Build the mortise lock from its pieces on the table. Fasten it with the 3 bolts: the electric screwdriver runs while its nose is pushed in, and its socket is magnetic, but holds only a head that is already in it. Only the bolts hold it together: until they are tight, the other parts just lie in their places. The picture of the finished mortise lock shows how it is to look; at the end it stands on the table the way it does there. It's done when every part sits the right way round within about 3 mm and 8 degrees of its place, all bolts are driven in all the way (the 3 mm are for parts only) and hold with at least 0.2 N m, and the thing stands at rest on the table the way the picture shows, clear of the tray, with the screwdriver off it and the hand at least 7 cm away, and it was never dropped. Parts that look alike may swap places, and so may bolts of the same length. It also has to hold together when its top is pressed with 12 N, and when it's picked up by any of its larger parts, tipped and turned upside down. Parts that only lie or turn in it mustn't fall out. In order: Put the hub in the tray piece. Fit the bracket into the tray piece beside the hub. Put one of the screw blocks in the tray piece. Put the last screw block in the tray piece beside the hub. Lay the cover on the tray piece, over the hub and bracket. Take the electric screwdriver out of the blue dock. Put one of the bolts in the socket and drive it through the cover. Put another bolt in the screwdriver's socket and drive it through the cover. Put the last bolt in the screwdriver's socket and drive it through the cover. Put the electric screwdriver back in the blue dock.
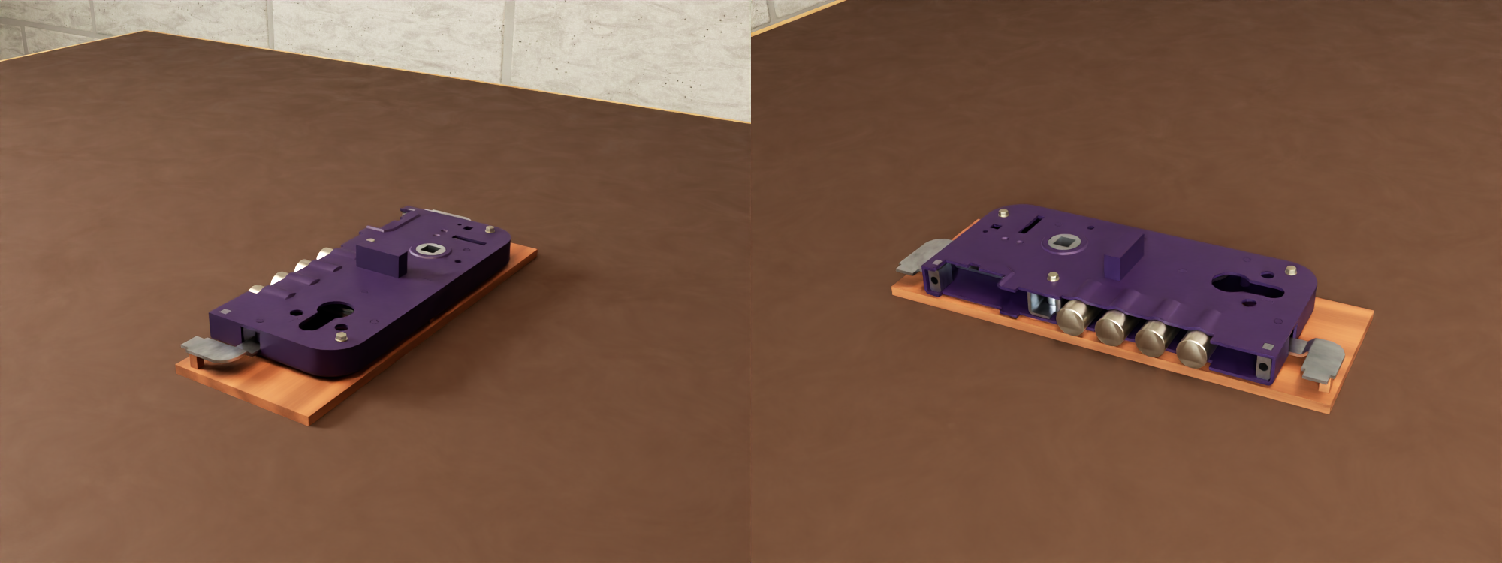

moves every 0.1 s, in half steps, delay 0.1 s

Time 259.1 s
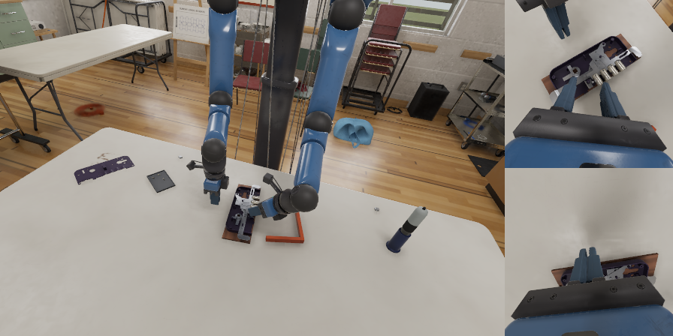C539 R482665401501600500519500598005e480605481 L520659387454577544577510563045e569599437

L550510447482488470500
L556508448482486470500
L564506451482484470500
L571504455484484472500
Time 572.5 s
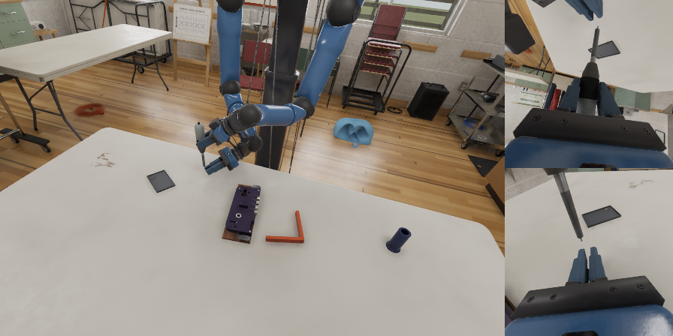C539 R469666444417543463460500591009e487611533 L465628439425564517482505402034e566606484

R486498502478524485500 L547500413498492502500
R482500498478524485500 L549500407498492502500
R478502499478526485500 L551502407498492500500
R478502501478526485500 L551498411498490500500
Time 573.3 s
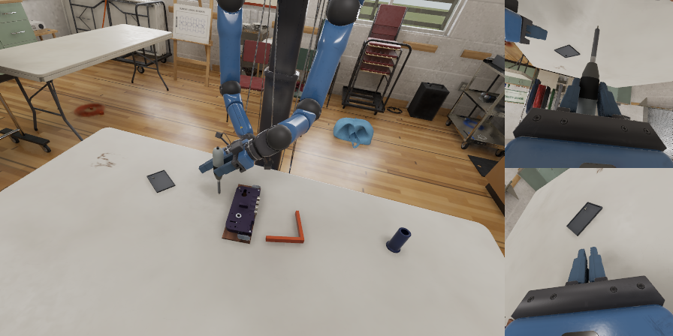C539 R462666445417552478498536593009e487610530 L486628400422563505495502400034e568601468

R480500499476526489500 L542504416498492502500
R480502501479526491500 L537506427498492502500
R480500503479526491500 L526516450498494500500
R480498503476526489500 L514526470
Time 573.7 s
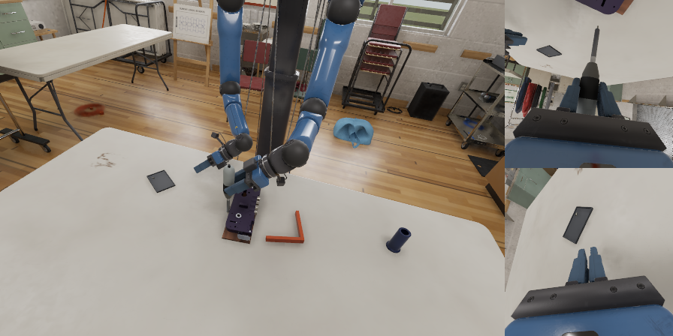C539 R457666445418555484517549586009e487610528 L494629383422562500500501400034e569595457

R480500503476528489500 L506532487
R480500501478528489500 L502530498
R480500501479526491500 L500520502
R480500501479526491500
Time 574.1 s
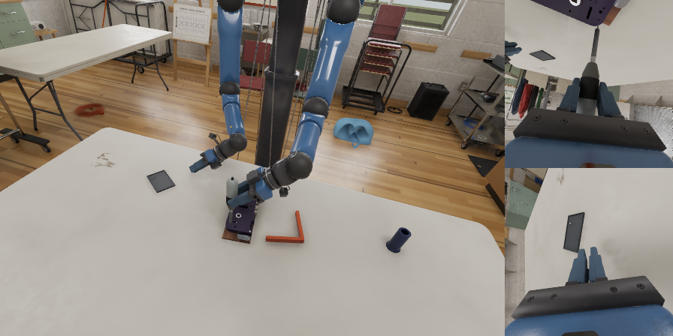C539 R452666445421561492540561568009e487610526 L497637377422562498502500400034e569593454

R480500501479528491500
R480498501479528493500
R480500501479528493500
R480500499479528493500
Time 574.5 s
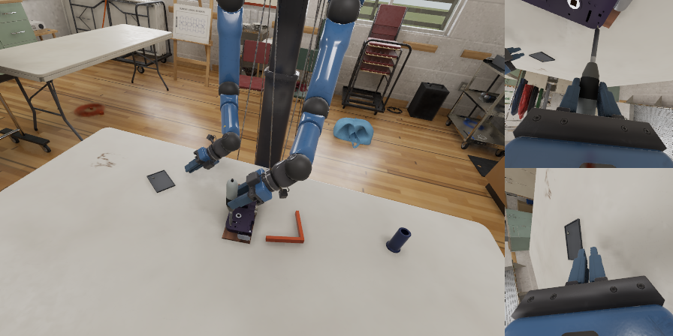C539 R448667445424565498557568547009e486610524 L497638377422562498503500400034e569593454

R482500498479530493500
R482498500479530495500
R482500500479528495500
R482500500479528493500
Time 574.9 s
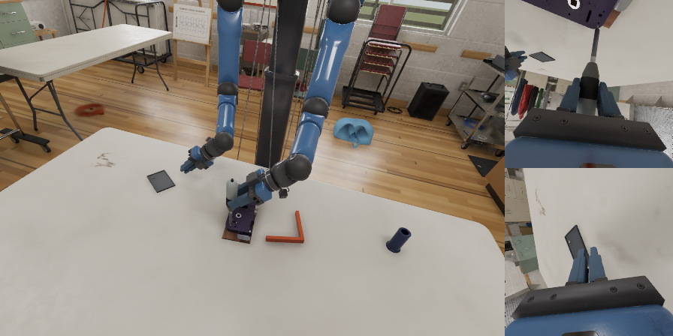C539 R444667445428569504568570521009e485609521 L497638377422562498502500400034e569593454

R482498500479528493500
R482498498479530495500
R482500498479530497500
R482500498481530496500
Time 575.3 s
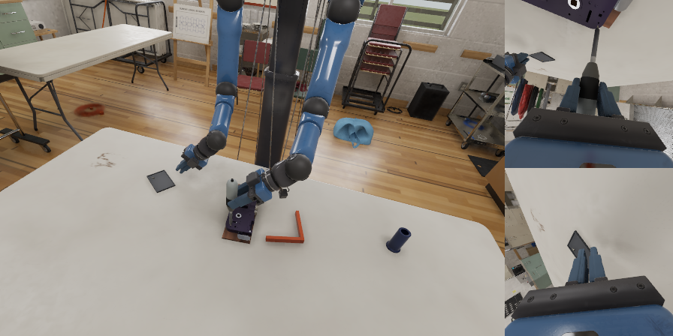C539 R440667445433573508573568494009e484609518 L497638377422562498502500400034e569593454

R482500500481530496500
R482498500481530496500
R482498500481530496500
R482498500479532497500
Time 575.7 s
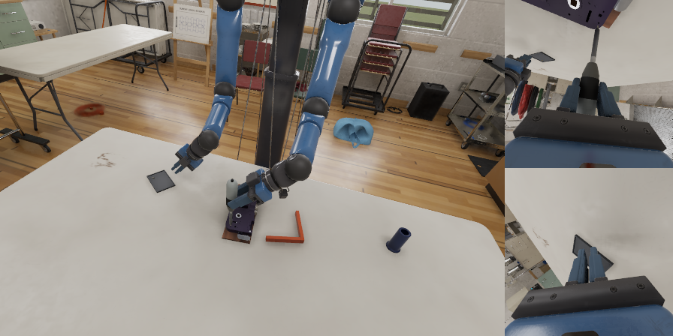C539 R435667444437577512570563467009e482608515 L497638377422562498502500400034e569593454

R482498500479532497500
R480500501481530496500
R482500498481530496500
R482500498481532496500
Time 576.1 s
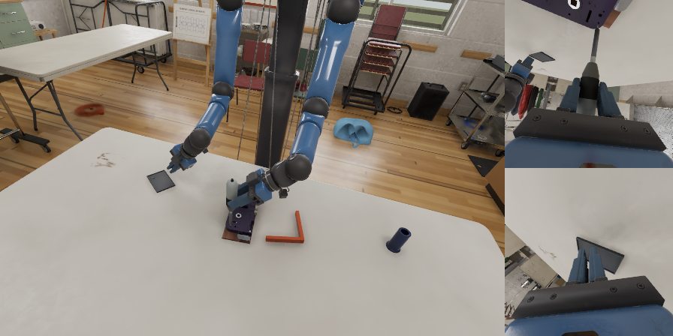C539 R431667444442580515561554442009e480607513 L497638377422562498502500400034e569593454

R482500498484532498500
R480498499484532498500
R480498501484532498500
R482500500484532498500
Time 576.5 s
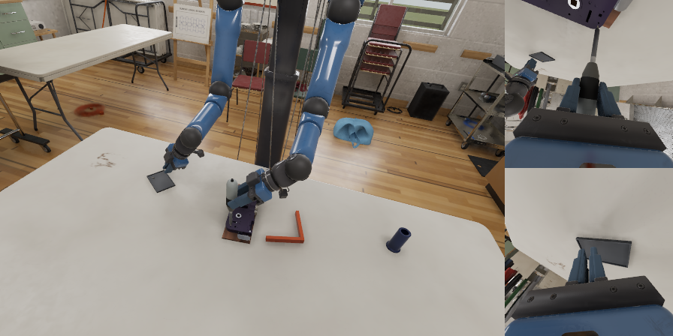C539 R427667444448584518545544422009e477606510 L497638377422562498502500400034e569593454

R482500498482532498500
R482498498482532498500
R484500500484532498500
R484500500484532498500
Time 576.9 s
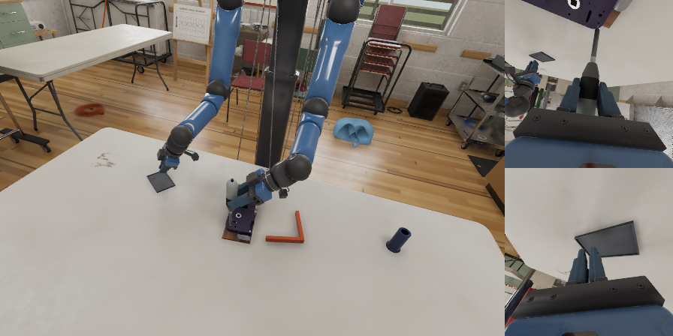C539 R423667443454587519524532408009e474605508 L497638377422562498502500400034e569593454

R482500498484532500500
R482500498486532500500
R482498498486532498500
R482498498486534498500
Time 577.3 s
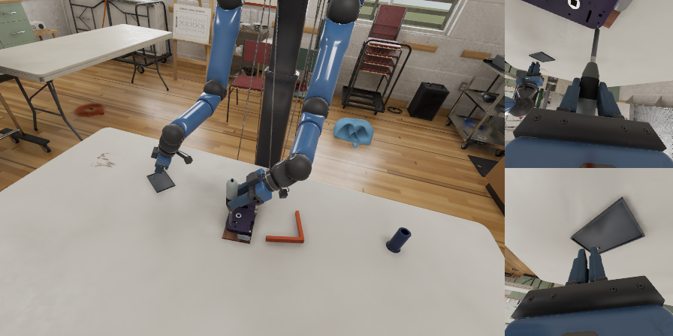C539 R419668443459589519500521402009e472604505 L497638377422562498502500400034e569593454

R481500496486534500500
R481500496486534500500
R484498498486532500500
R486498500486532500500
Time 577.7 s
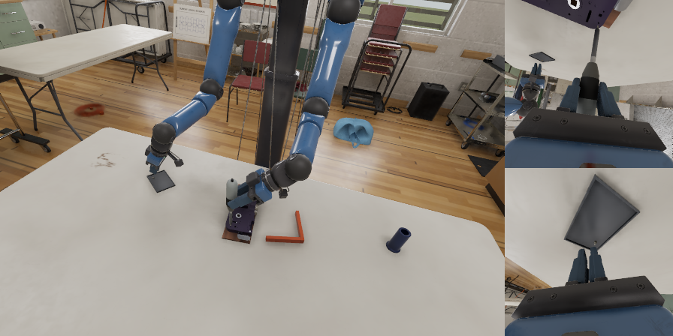C539 R415668442465592519474510404009e468602503 L497638377422562498502500400034e569593454

R488502500488532500500
R488506500488528498500
R490514499492518499500
R492524501
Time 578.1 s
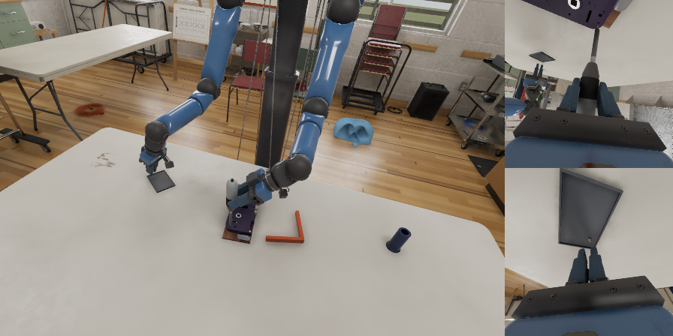C539 R412669442470594518452502412009e465601502 L497638377422562498502500400034e569593454

R496518502
hold
R500498500
hold
hold
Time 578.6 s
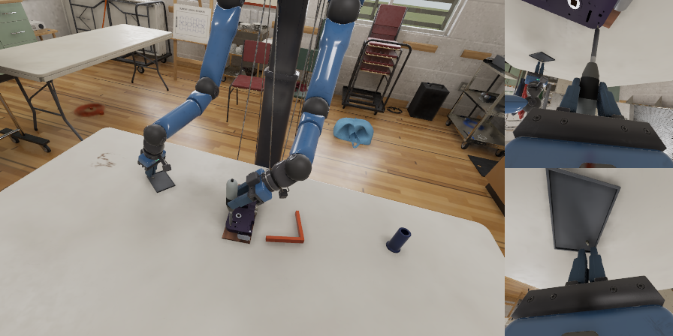C539 R410672442471594518450501414009e464600501 L497638377422562498502500400034e569593454

hold
hold
hold
hold
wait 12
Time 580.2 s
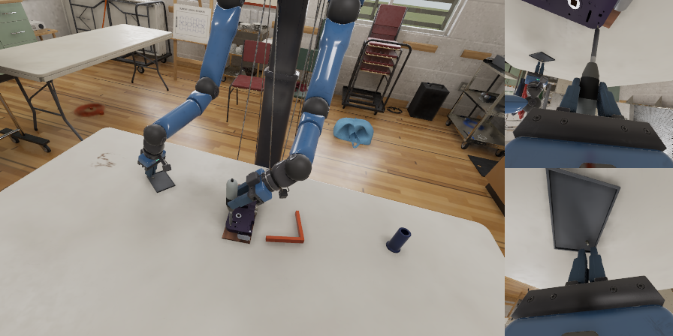C539 R410672441471594518450501413009e464600501 L497638377422562498502500400034e569593454

hold
hold
hold
hold
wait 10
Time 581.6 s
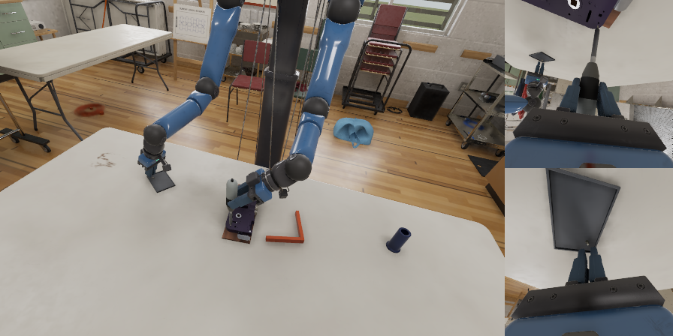C539 R410672441471594518450501413009e464600501 L497638377422562498502500400034e569593454

hold
hold
hold
hold
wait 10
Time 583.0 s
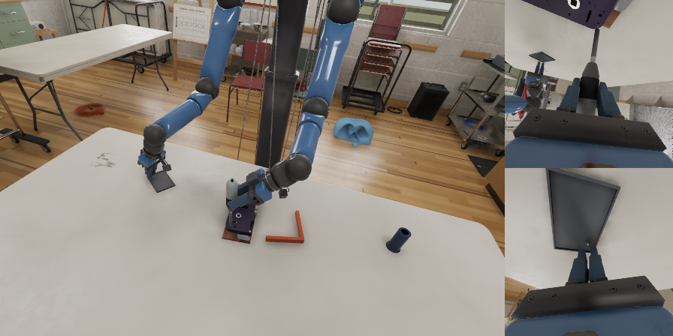C539 R410672441471594518450501413009e464600501 L497638377422562498502500400034e569593454

hold
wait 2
L504502499
L506506501
L506504501
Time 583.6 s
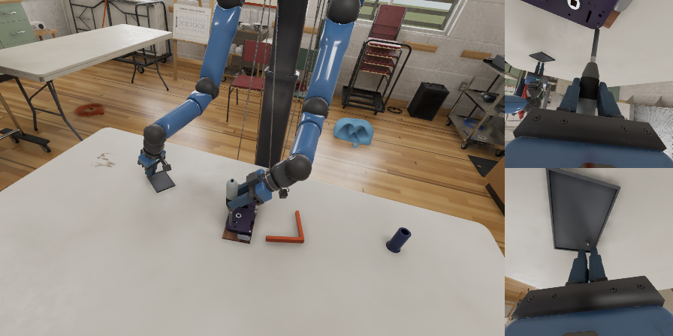C539 R410672441471594518450501413009e464600501 L497638377422562498502500400034e569593454

L502502502
hold
L498498500
L498500500
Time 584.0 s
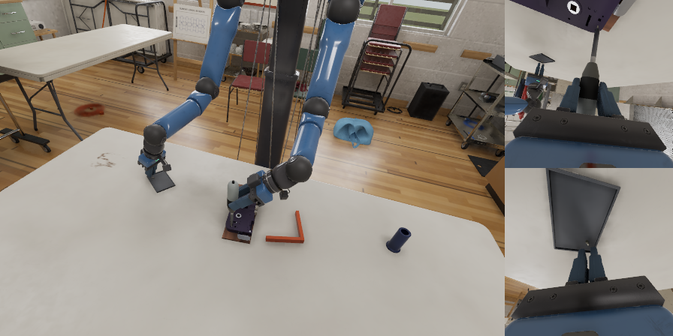C539 R410672441471594518450501413009e464600501 L497639377422562498502501400034e570593454

L498500500
L498500502
L499500504
L498500502
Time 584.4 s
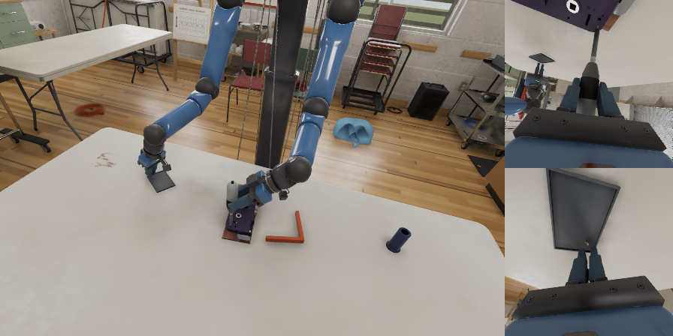C539 R410672442471594518450500413009e464600501 L497640377422562498502500400034e569593454

L498498500
L498496500
L498498502
hold
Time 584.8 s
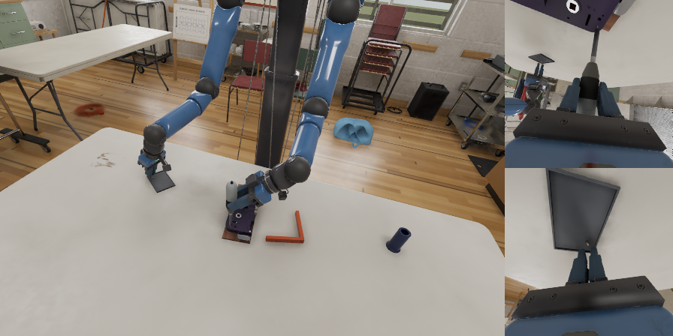C539 R410672441471594518450501413009e464600501 L497640377422563498503500400034e569593454

L500498500
hold
L502500500
L502500502
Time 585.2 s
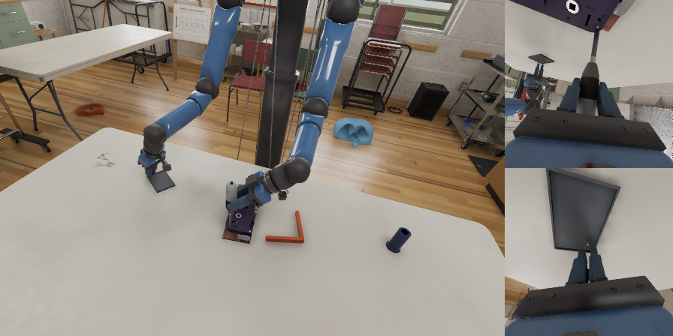C539 R410672441471594518450501413009e464600501 L496640377422563498502500400034e569593453

L502498502
hold
hold
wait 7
L500500502
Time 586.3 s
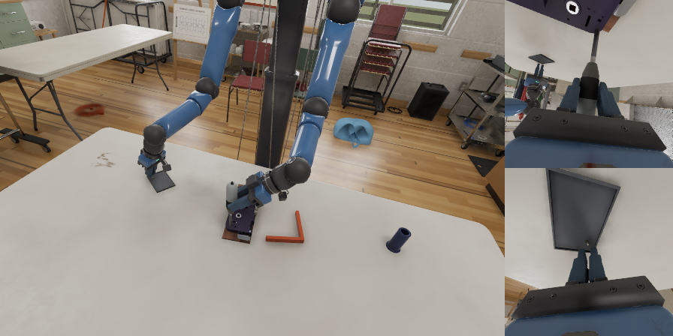C539 R410672441471594518450501413009e464600501 L497641377422562498502500400034e569593454

L500502502
L502504502
L502504502
hold
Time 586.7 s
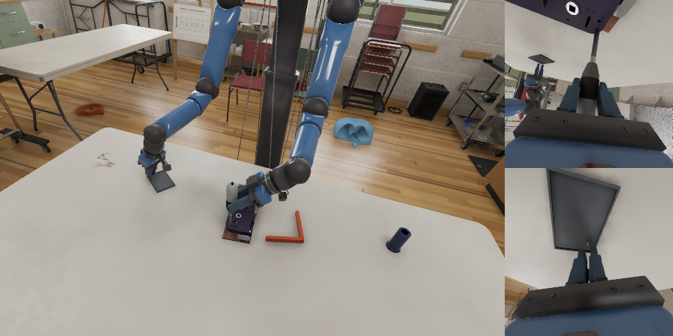C539 R410672442471594518450500413009e464600501 L497641377421562498502500400034e569593454

L500506500
hold
R500500500
hold
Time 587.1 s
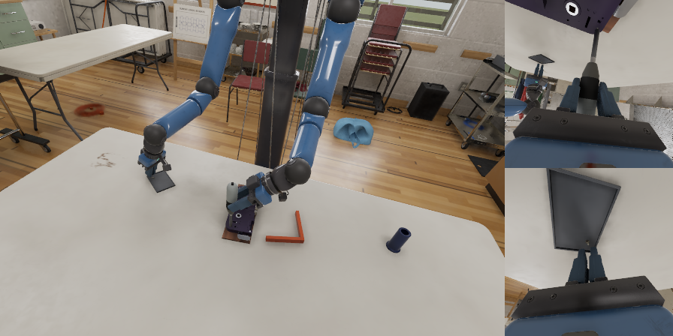C539 R410672442471594518450500413009e464600501 L497641377422562498502500400034e569593453

hold
hold
L500506502
hold
hold
hold
L500506502
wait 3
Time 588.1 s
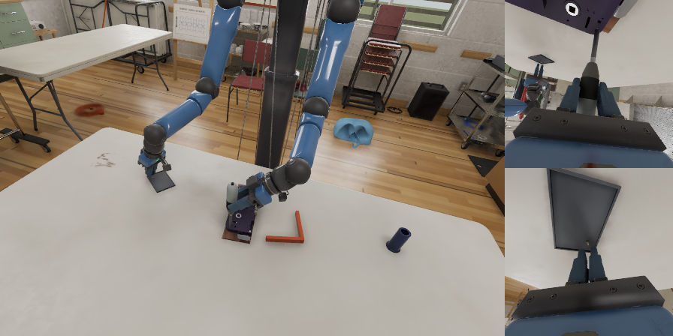C539 R410672442471594517450500413009e464600501 L497641377421562498503500400034e569593453

hold
L500508502
hold
hold
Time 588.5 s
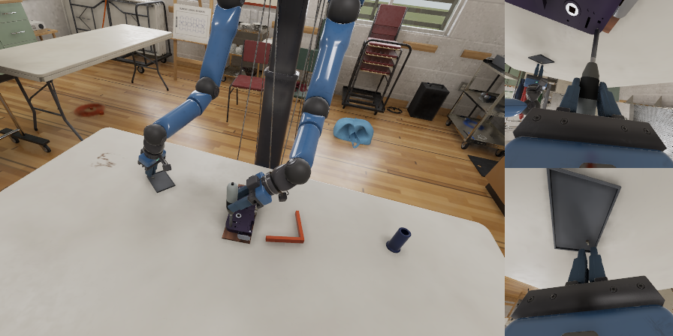C539 R410672442471594517450500413009e464600501 L497641377421562498503500400034e569593453

L500506500
hold
hold
L500506502
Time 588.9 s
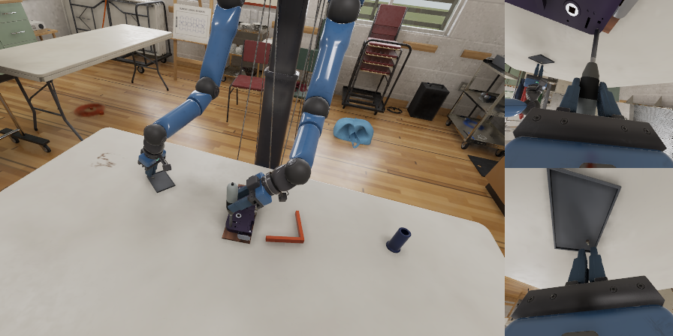C539 R410672442471594517450500413009e464600501 L497641377421562498502500400034e569593453

hold
hold
L500506502
L500508502
